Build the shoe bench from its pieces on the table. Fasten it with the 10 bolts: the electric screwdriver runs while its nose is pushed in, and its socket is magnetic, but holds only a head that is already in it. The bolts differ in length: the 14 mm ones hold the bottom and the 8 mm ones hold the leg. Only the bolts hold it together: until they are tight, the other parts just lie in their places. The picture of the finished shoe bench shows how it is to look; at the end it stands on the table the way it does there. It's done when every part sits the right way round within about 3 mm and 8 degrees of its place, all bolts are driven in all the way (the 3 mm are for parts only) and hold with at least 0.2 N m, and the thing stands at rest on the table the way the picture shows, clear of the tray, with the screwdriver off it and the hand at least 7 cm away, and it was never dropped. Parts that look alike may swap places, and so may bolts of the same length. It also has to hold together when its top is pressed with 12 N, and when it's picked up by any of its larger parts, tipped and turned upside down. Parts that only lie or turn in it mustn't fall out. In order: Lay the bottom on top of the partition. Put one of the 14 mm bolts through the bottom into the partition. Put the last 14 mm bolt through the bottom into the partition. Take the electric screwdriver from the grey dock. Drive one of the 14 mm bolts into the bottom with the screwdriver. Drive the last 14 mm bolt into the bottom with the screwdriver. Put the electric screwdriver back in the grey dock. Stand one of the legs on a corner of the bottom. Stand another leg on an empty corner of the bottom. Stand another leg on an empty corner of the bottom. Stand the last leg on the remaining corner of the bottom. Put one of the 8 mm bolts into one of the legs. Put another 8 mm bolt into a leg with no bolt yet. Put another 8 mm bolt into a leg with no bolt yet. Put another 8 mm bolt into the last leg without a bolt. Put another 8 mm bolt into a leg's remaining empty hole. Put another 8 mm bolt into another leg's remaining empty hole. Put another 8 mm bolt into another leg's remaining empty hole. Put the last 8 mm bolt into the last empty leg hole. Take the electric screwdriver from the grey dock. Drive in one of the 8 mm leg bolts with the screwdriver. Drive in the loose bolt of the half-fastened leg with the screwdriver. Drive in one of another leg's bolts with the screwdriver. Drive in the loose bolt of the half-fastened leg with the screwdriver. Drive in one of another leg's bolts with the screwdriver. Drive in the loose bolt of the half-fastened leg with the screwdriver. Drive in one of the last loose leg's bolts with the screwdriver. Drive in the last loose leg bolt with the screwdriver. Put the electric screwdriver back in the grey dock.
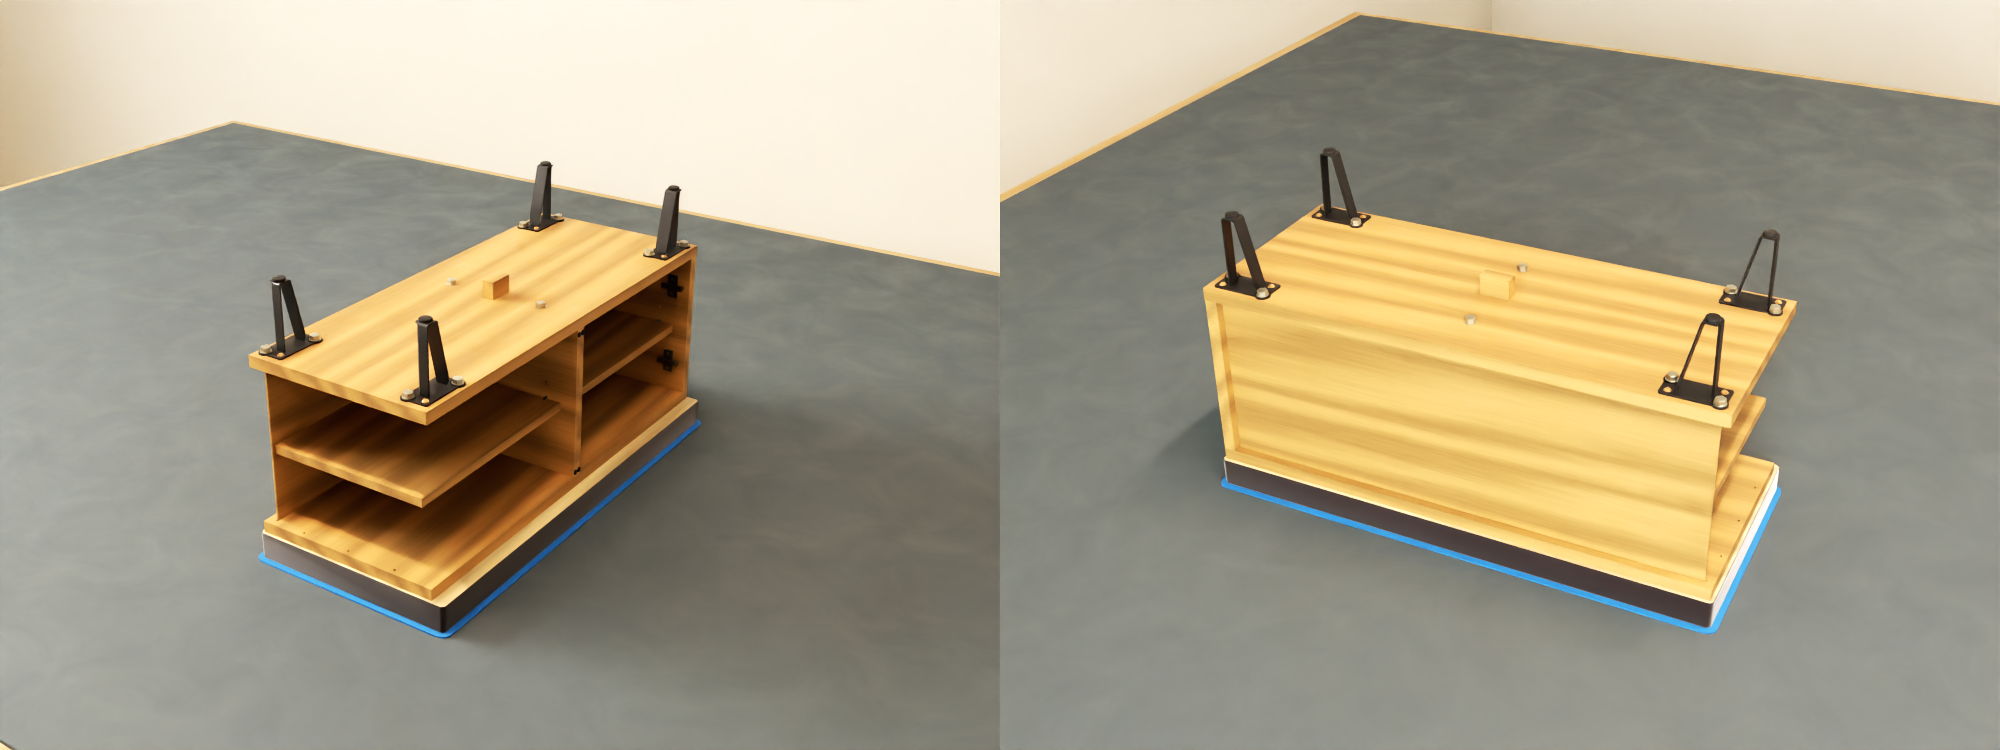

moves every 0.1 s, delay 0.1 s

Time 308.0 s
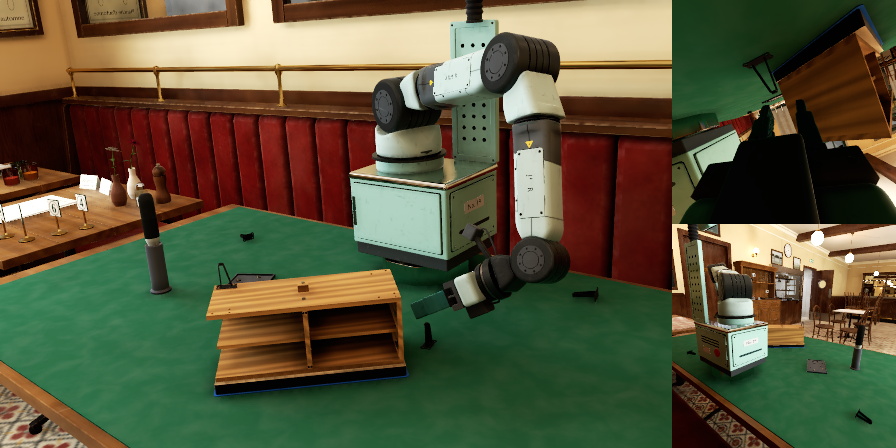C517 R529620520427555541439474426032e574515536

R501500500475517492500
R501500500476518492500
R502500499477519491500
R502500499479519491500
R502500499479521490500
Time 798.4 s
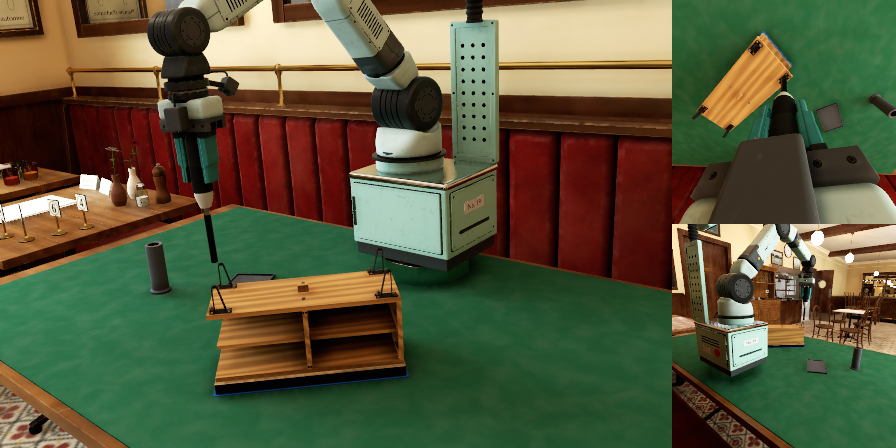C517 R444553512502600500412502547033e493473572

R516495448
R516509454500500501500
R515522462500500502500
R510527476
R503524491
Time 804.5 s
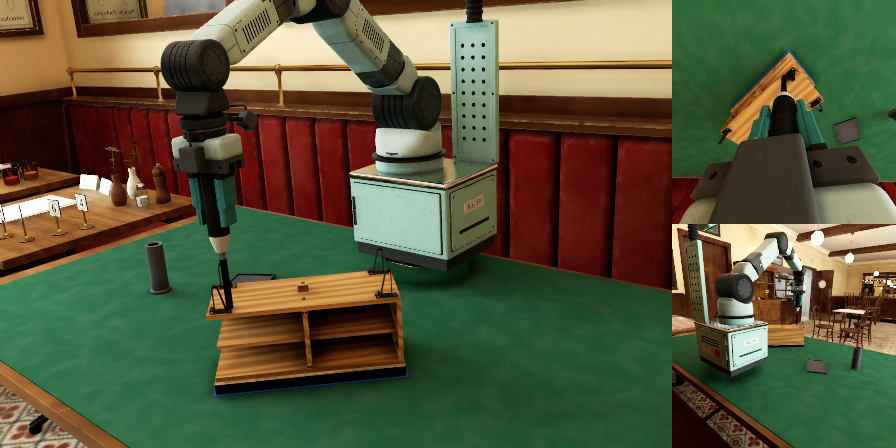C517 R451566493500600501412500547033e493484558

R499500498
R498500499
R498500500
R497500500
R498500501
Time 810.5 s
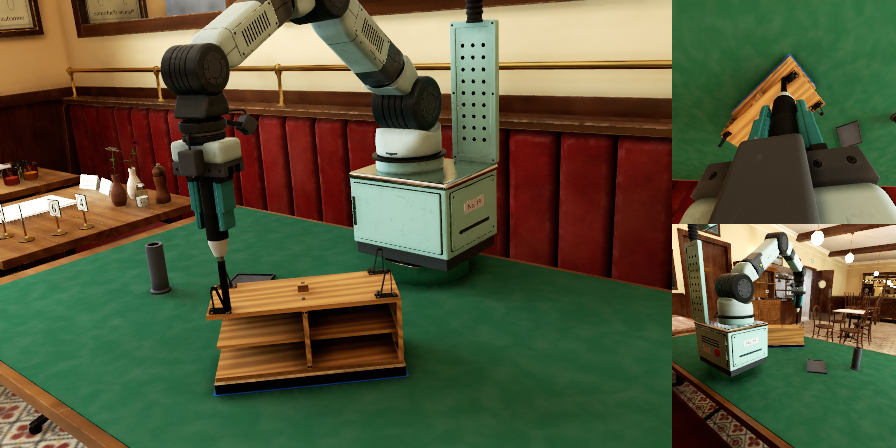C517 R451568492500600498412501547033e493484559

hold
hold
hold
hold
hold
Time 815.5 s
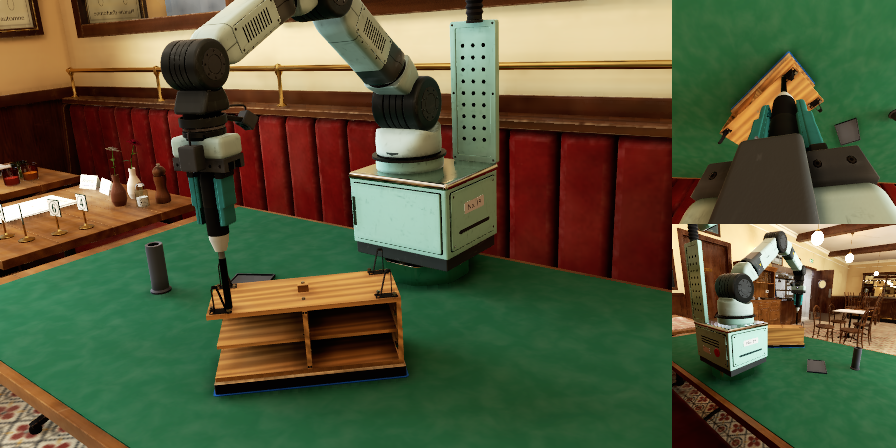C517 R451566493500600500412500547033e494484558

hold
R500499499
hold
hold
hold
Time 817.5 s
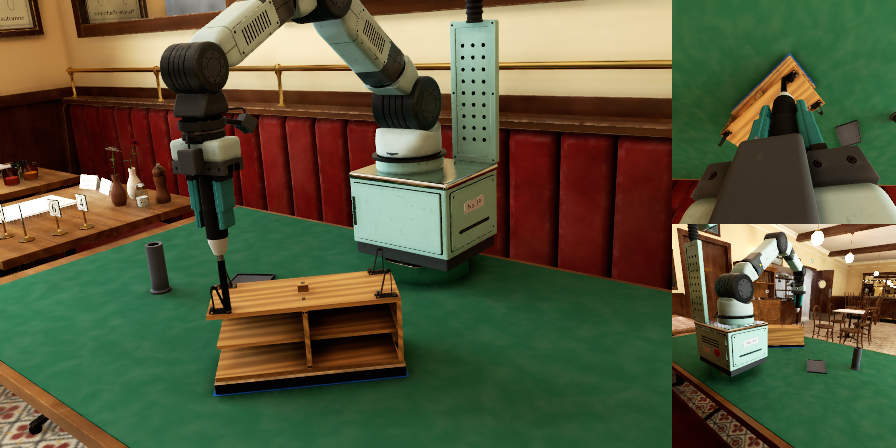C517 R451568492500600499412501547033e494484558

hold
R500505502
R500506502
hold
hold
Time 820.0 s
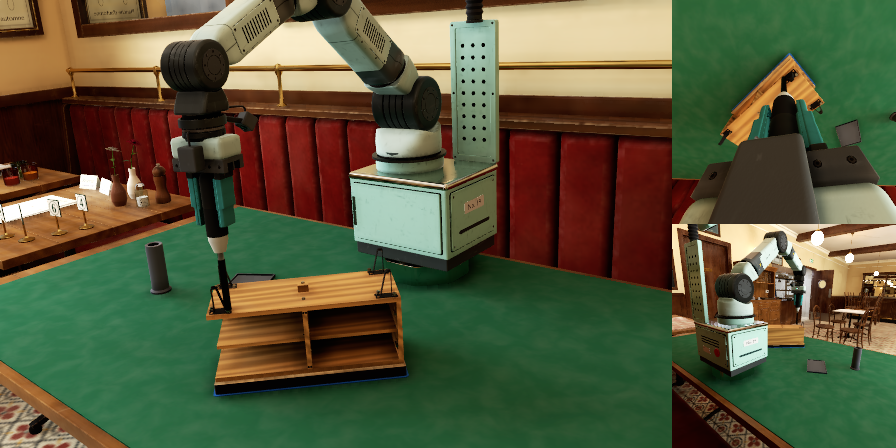C517 R451566493500600499412501547033e494483559

R501500500
hold
R500500499
R500500499
R499500499
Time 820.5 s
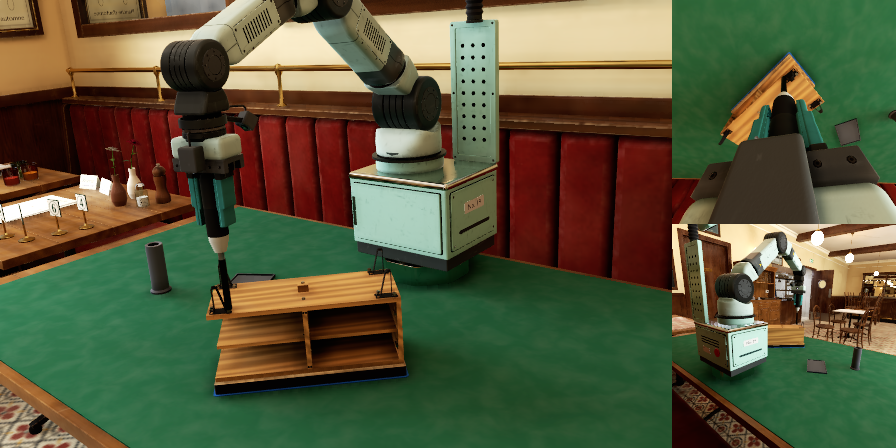C517 R451566493500600500412500547033e494484558

R498500500
R498499501
R498499502
R499499502
R500499502
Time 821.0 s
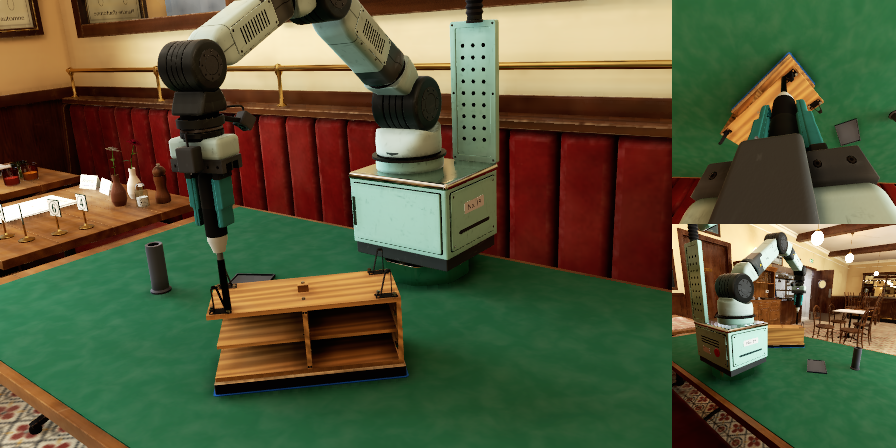C517 R450566493501600500412501547033e494485558

R500499502
R501499501
hold
R501499499
R501500498
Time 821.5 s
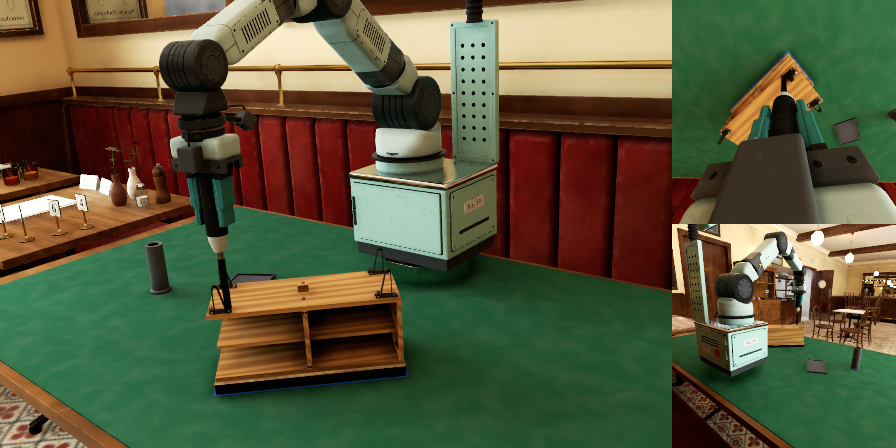C517 R451566493500600500412500547033e494484558

hold
R500500499
hold
hold
hold
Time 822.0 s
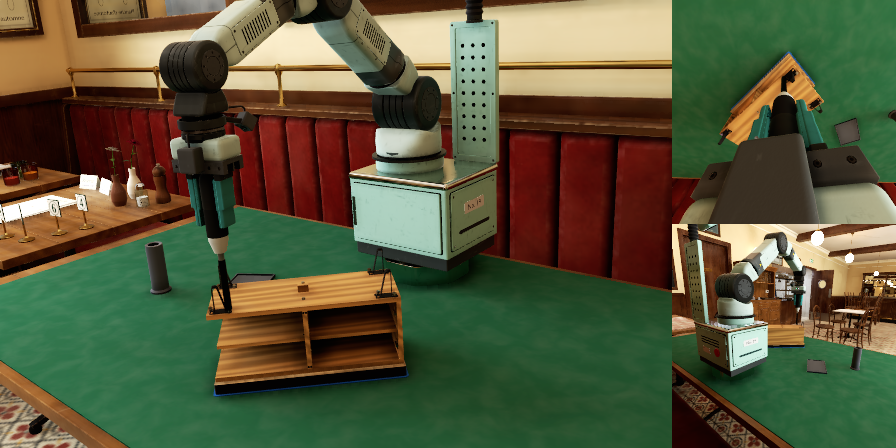C517 R451567493500600500412500547033e494485558

hold
hold
hold
hold
hold
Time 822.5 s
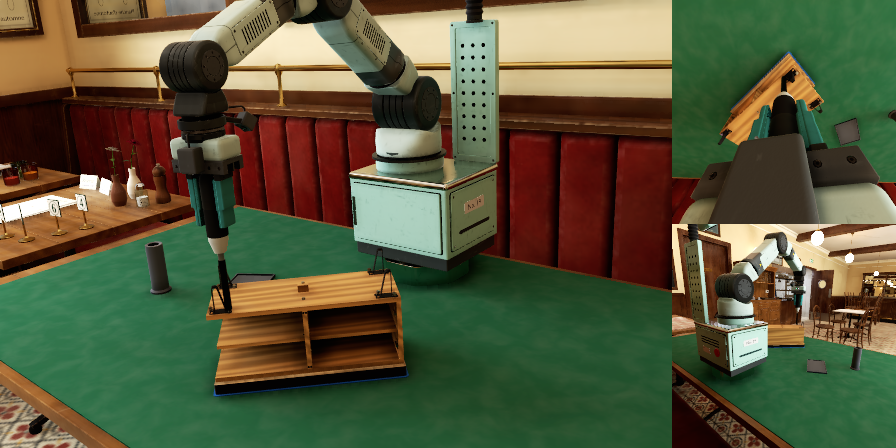C517 R451567493500600500412500547033e494484558

R500500500
R500503501
R500506501
R500507501
hold
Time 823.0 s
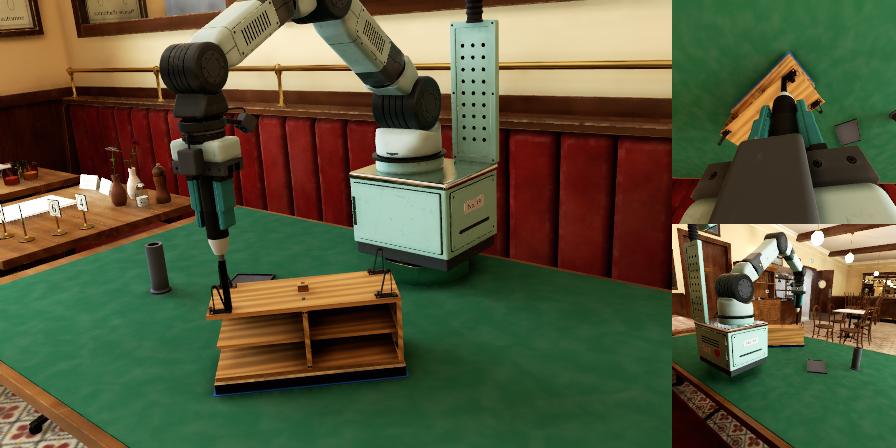C517 R451568493501600500412500547033e494485558

R500505501
hold
R500505501
R500506501
hold
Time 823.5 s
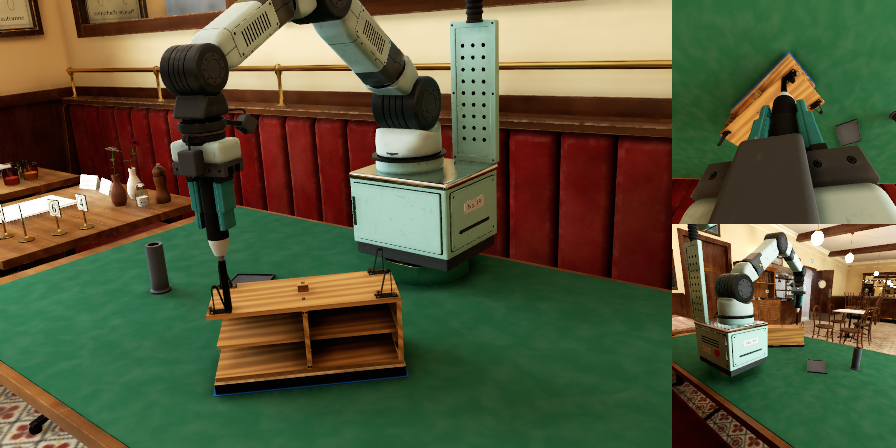C517 R451568493501600500412500547033e494485558

hold
hold
hold
hold
R500506500
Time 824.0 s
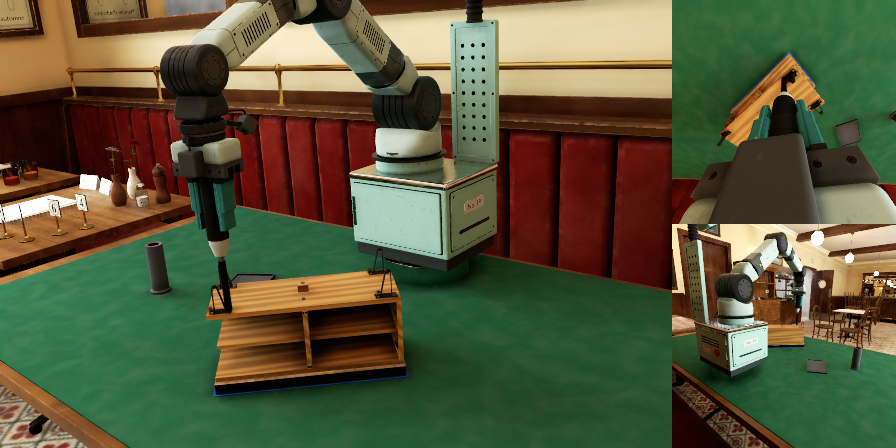C517 R451568493501600500412501547033e494485558

hold
hold
hold
hold
R500506501
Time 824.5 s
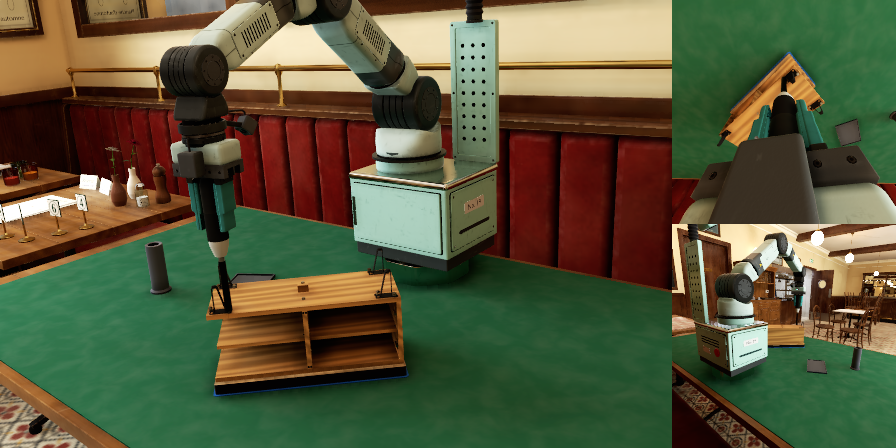C517 R451568493501600500412500547033e494485557

hold
hold
hold
hold
hold
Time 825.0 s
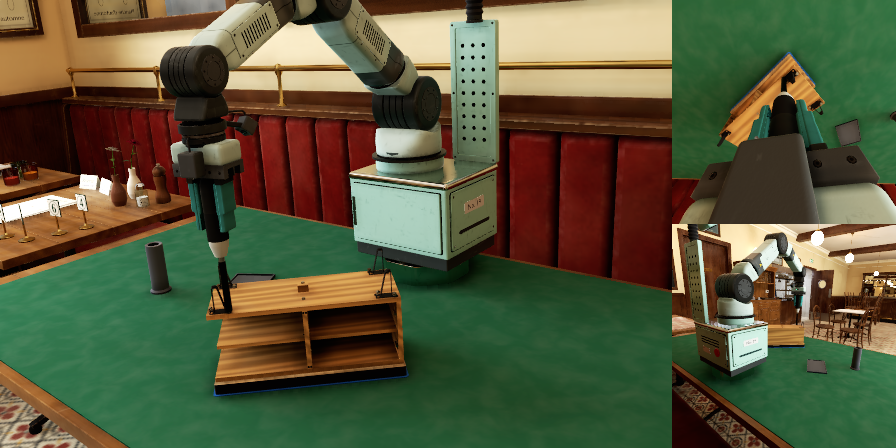C517 R451568493501600500412500547033e494485557

hold
R500506501
hold
hold
hold
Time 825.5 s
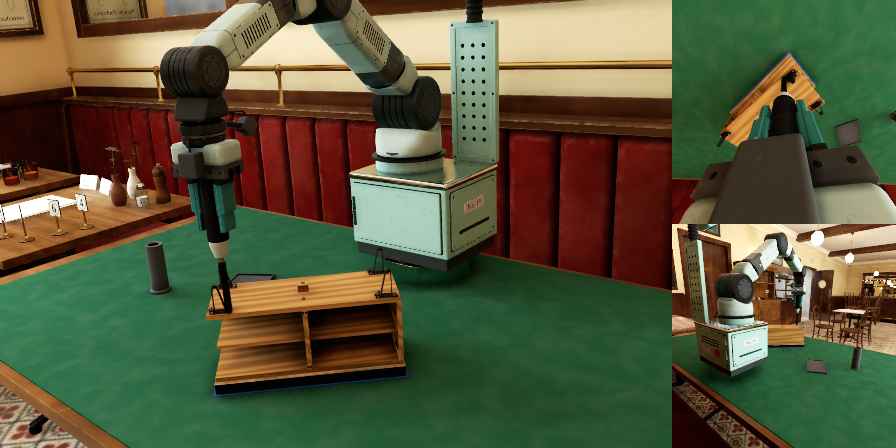C517 R451569493501600500412500547033e494485558

hold
hold
hold
R500506501
hold
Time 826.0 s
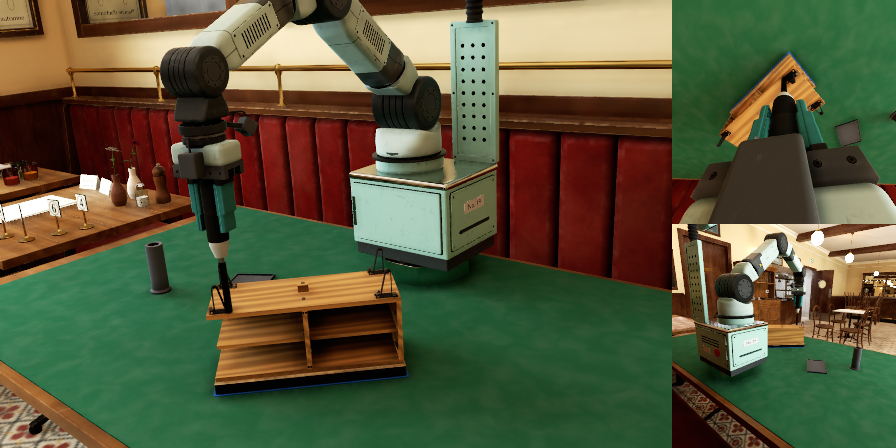C517 R451569493500600500411500546033e494485558

hold
hold
hold
hold
hold
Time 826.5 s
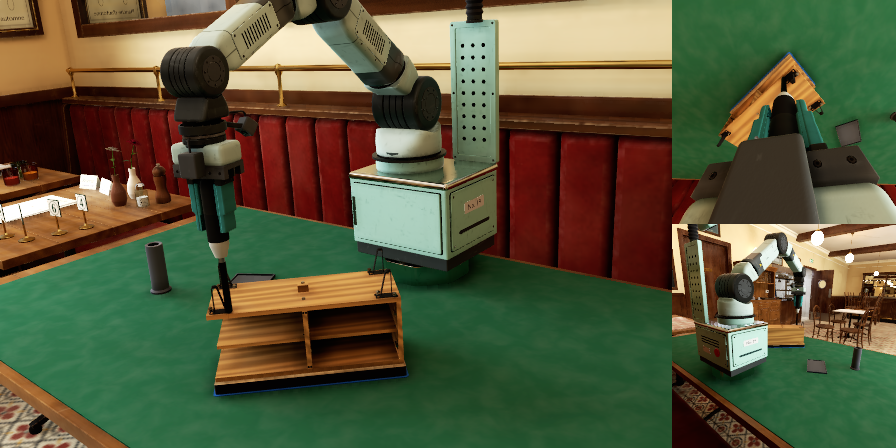C517 R451569493501600500412500547033e494485558

hold
hold
hold
hold
hold
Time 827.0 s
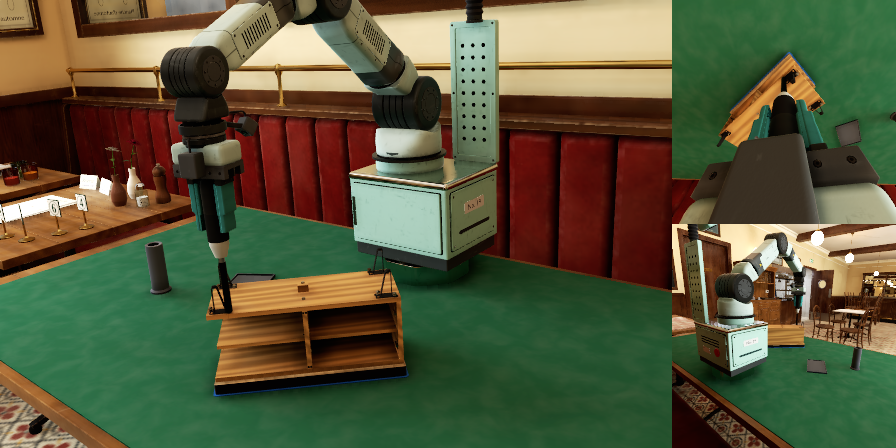C517 R451569493501600500412500547033e494485558

hold
hold
hold
hold
hold
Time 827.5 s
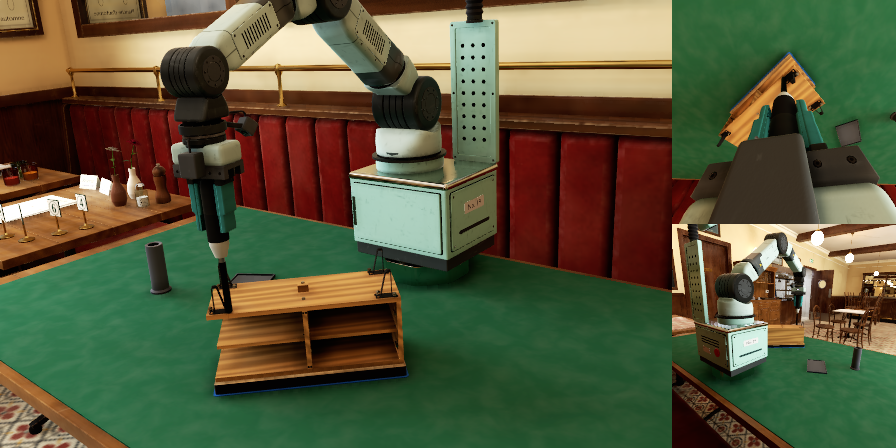C517 R451569493501600500412500547033e494485558

hold
hold
hold
hold
hold
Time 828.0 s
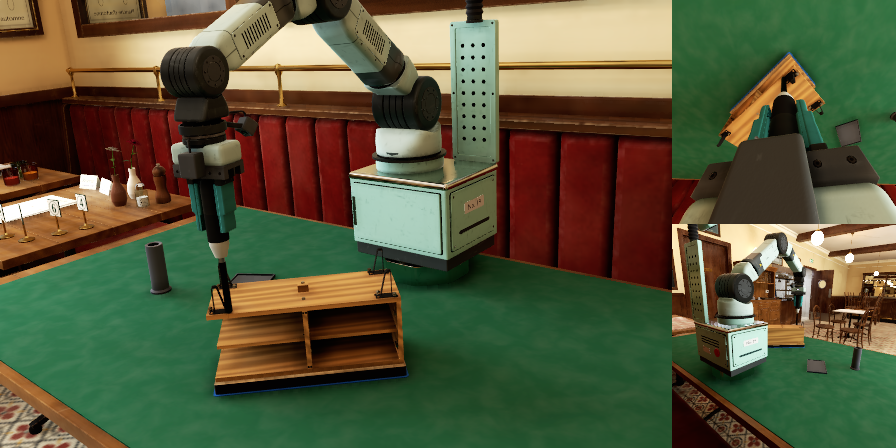C517 R451569493501600500412500547033e494485558

hold
hold
hold
hold
hold
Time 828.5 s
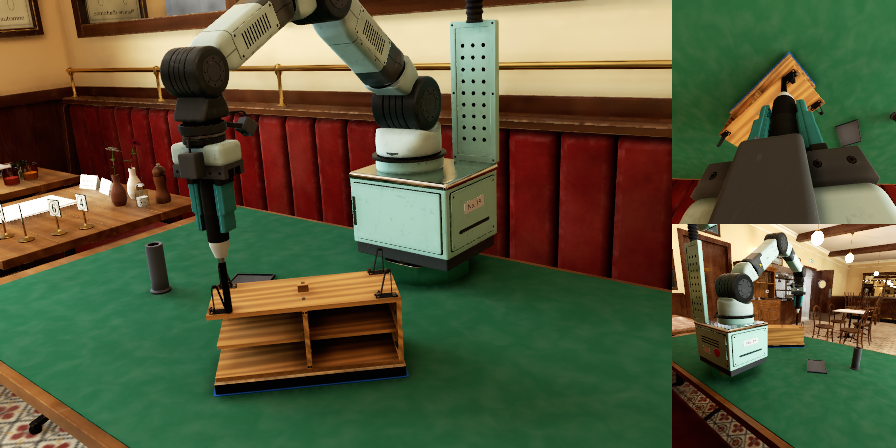C517 R451569493501600500412500547033e494485558

hold
hold
hold
hold
hold
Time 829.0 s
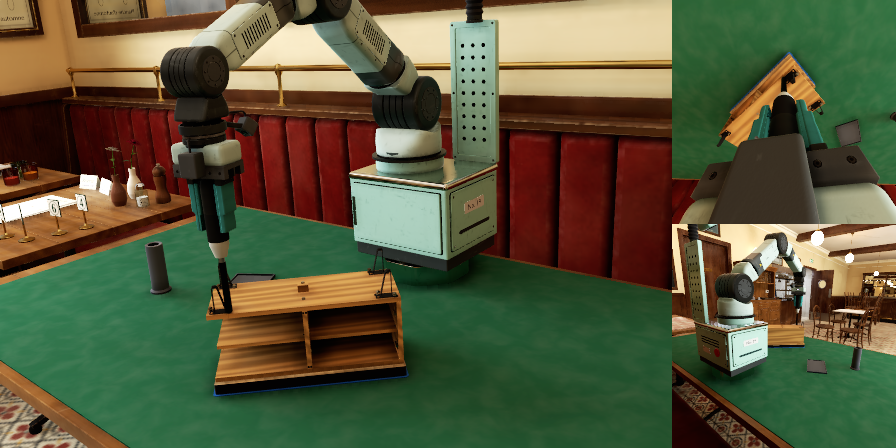C517 R451569493501600500412501547033e494485558

hold
hold
hold
hold
hold
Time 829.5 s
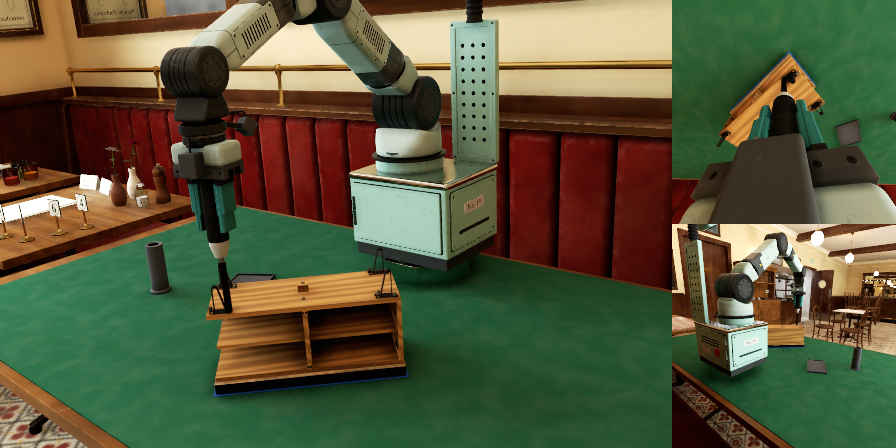C517 R451569493501600500412501547033e494485558

hold
hold
hold
hold
hold
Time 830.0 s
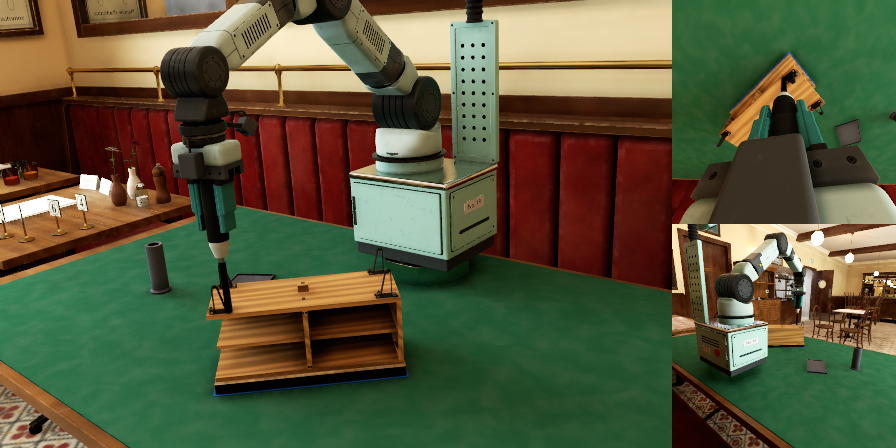C517 R451569493501600500412501547033e494485558

hold
hold
hold
hold
R500505500
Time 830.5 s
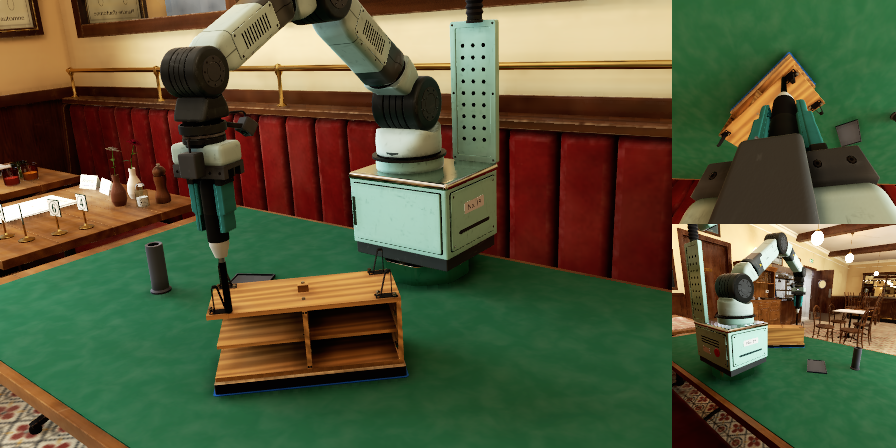C517 R451569493501600500412501547033e494485558

R501499500
R501491500
R501480500
R500466499
R489467502
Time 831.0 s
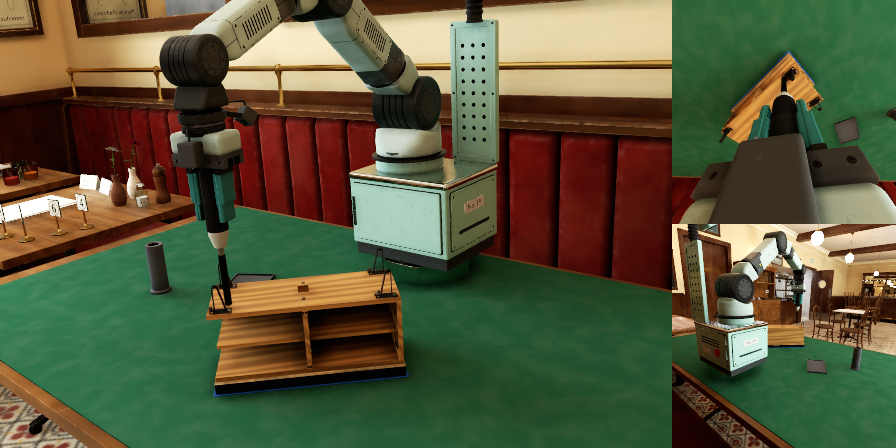C517 R451561493500600500412500547033e495483559

R475475508498500499500
R472495510
R478514507500500499500
R488523504
R496519502
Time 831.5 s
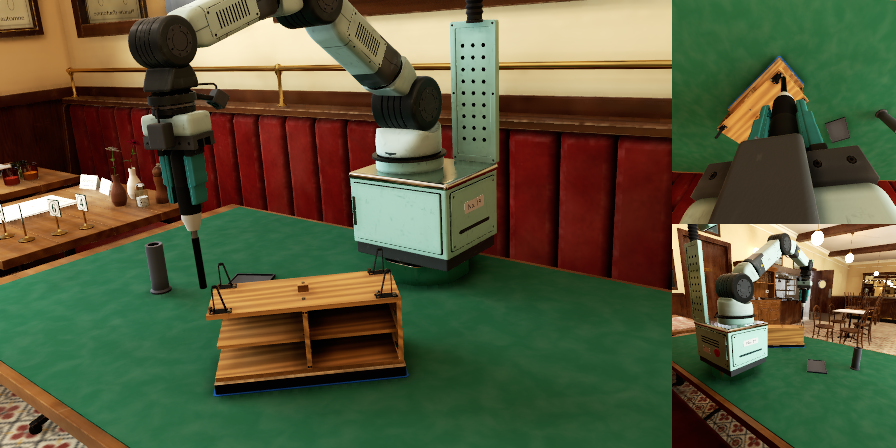C517 R440560496502600500412502547033e489487559

R500510500
R500504500
R500500500
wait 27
R501499500
R504500500
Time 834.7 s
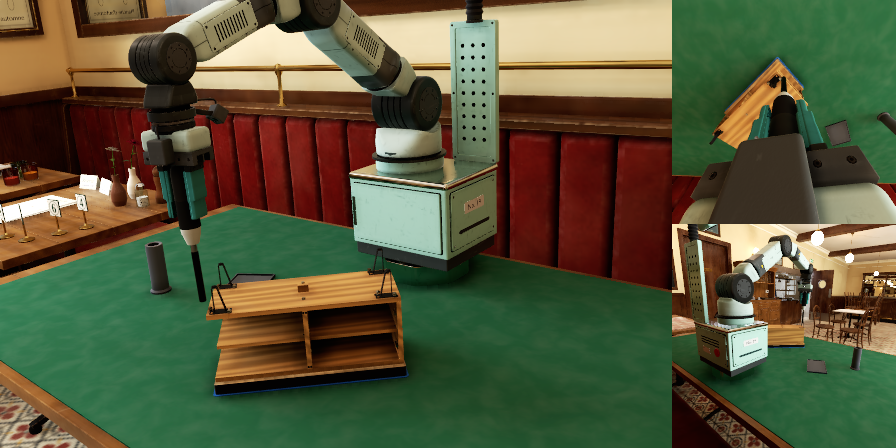C517 R440563496502600499412502547033e488488559

R507502500
R507504500
R505505499
R503504500
R501502500
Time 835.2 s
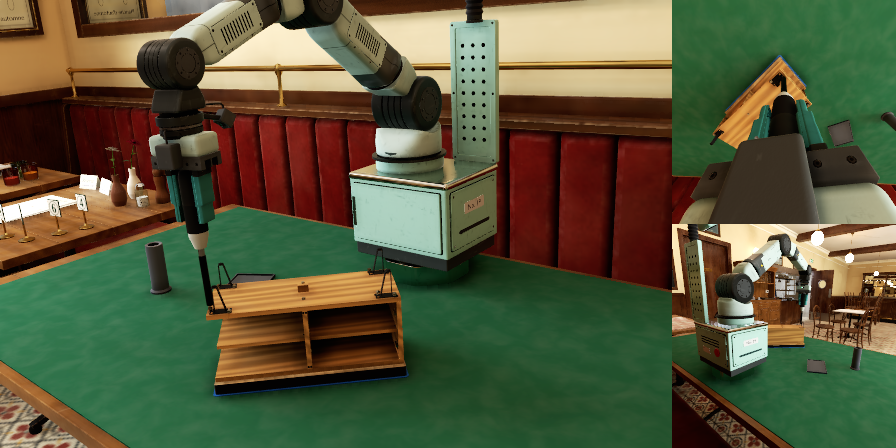C517 R443566496502600499412502547033e490487559

R500501500
R500501500
R500501500
R501501500
R501501500
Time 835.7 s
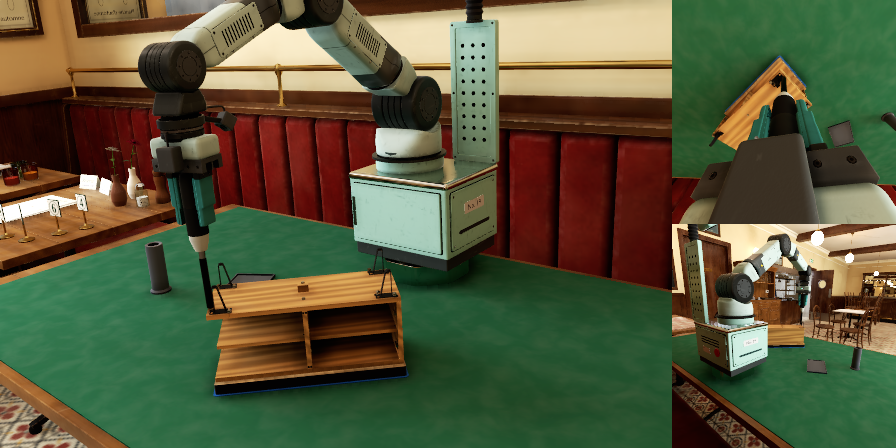C517 R443566496501600499412501547033e490487559

hold
hold
hold
hold
hold
hold
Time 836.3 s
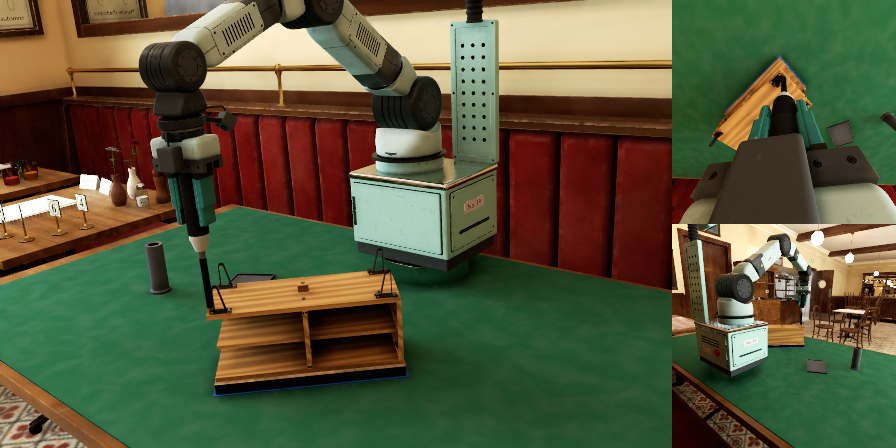C517 R443566496501600499412501547033e490486559

hold
R501500499
R501500498
R500500498
R499499498499500499500
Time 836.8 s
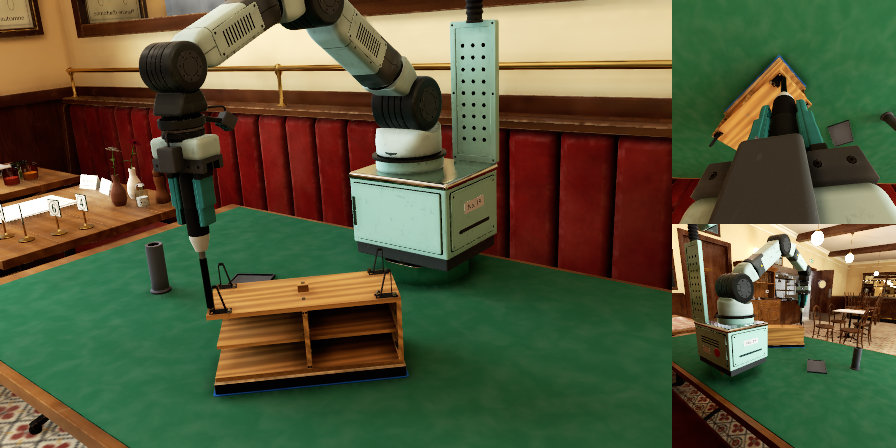C517 R443566495501600500412501547033e490487558

R499499500
R499499501
R499499502
R500499502
R501499502
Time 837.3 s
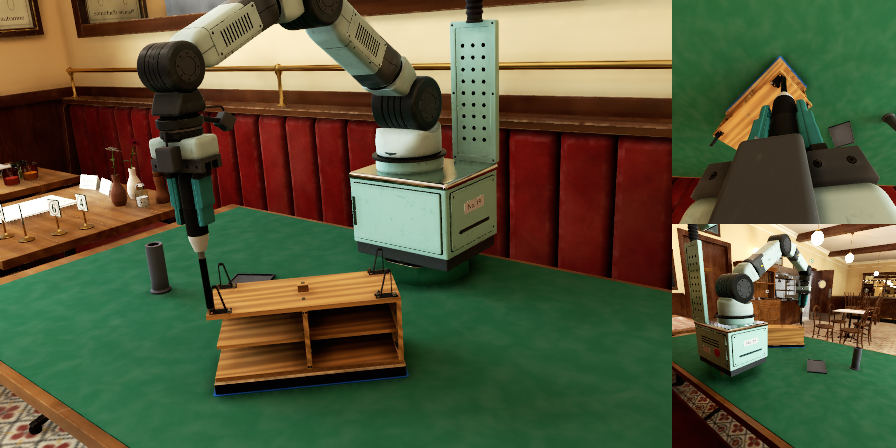C517 R442566496502600499412502547033e489487559

hold
R502499500
R502500500
R502500499
hold
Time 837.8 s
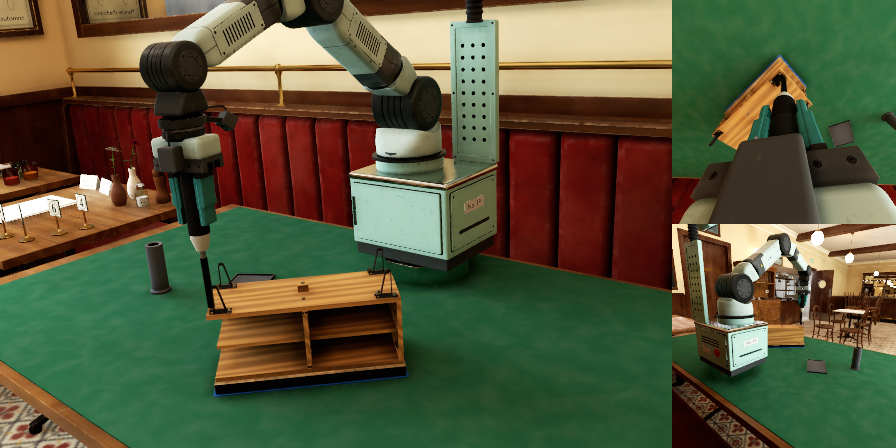C517 R443566496501600499412501547033e490486559

R500500498
R500500498
R500499498
R499499499
hold
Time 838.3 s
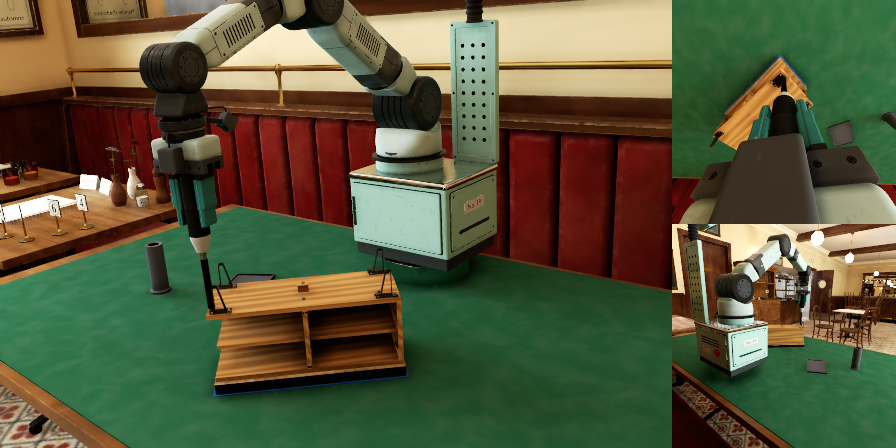C517 R443567495501600500412501547033e490487559

R499499501
R500500501
hold
hold
hold
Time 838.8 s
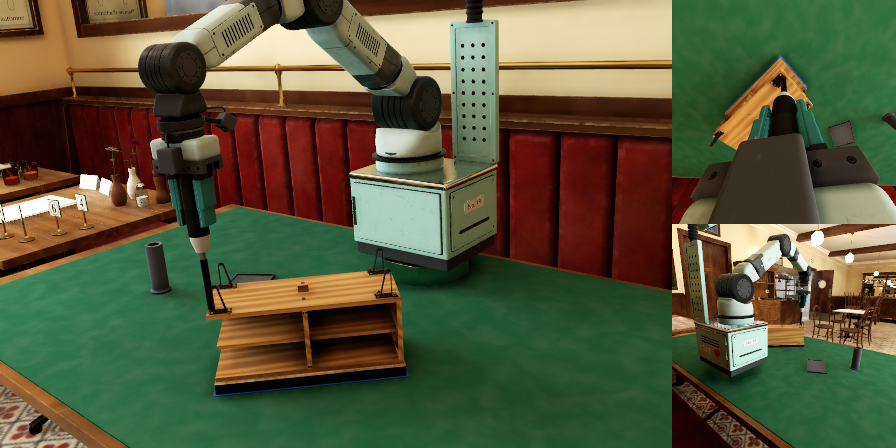C517 R443567496502600499412502547033e490487559

hold
hold
hold
hold
hold
hold
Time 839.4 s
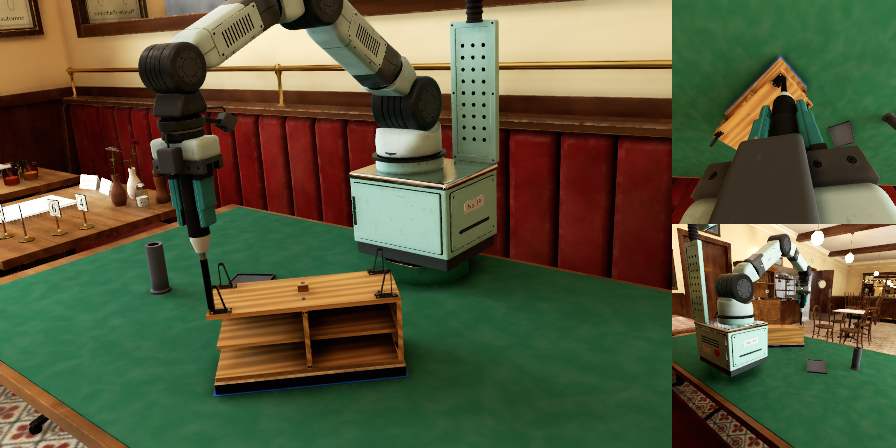C517 R443567496502600499412502547033e490487559

hold
R500501501
R500503501
R500504501
R501505500
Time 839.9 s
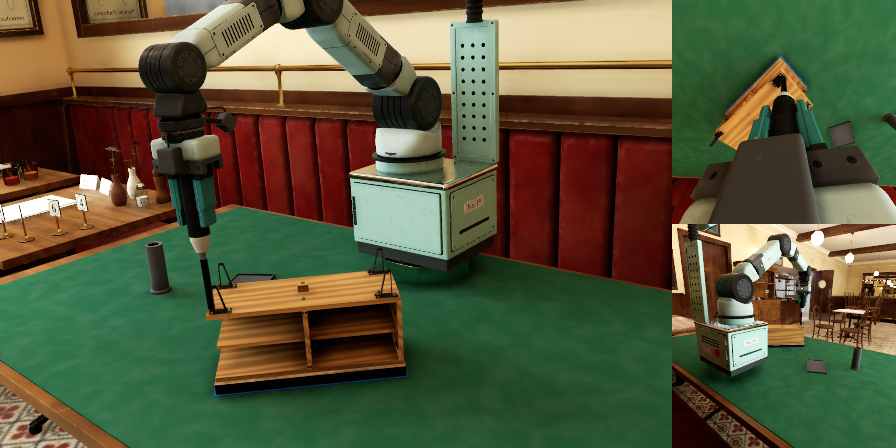C517 R443567496502600499412502547033e490487559

hold
R500504500
R500504501
R500505501
hold
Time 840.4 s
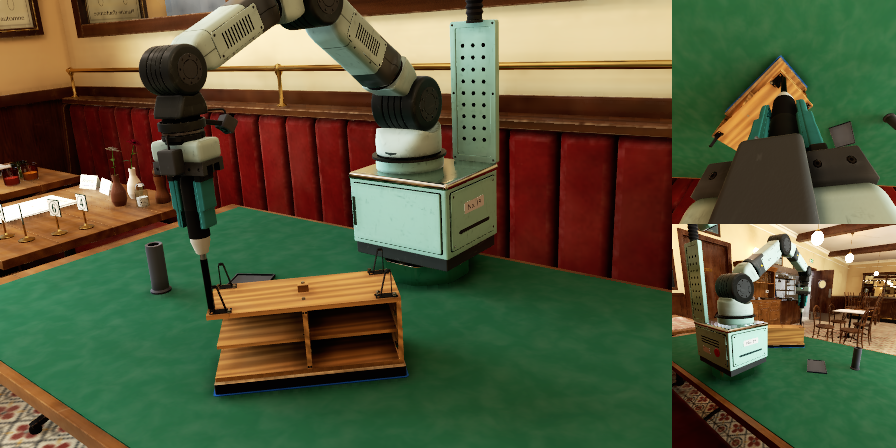C517 R443568496502600499412502547033e490487559

R500505500
hold
hold
R500505500
hold
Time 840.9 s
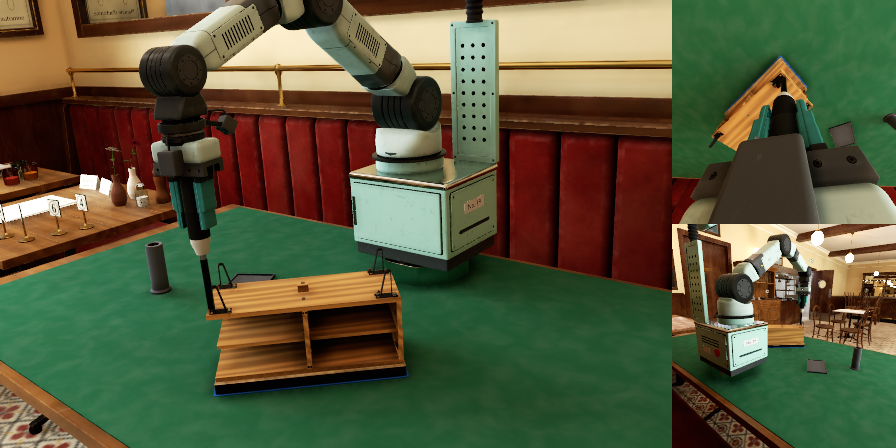C517 R443568496502600499412502547033e489487559

hold
R501505501
hold
R500505500
R500505500
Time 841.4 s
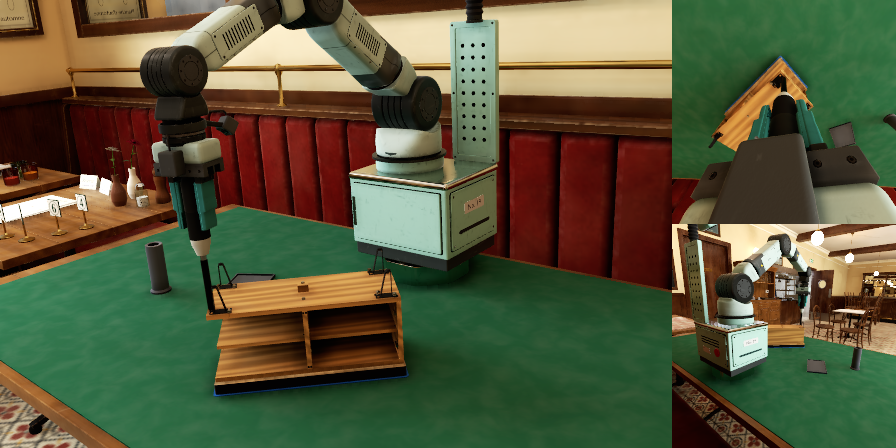C517 R443568496501600499412502547033e489487559

hold
R500506501
hold
R500505500
hold
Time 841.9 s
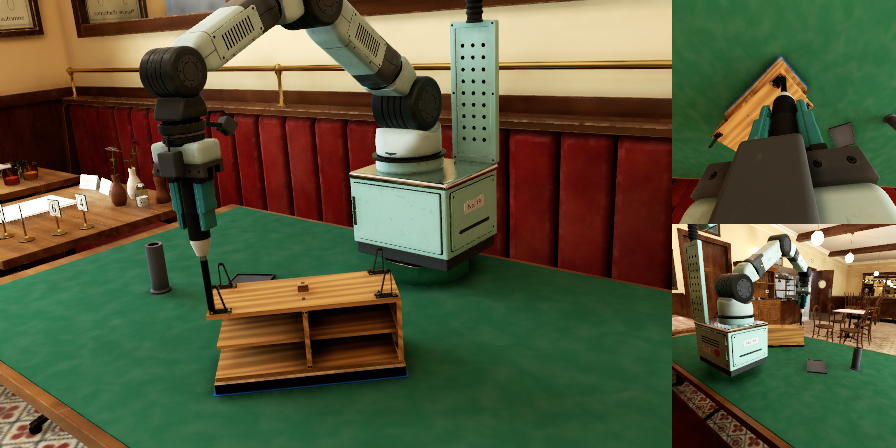C517 R443568496502600499412502547033e489487559

hold
hold
R500506501
hold
hold
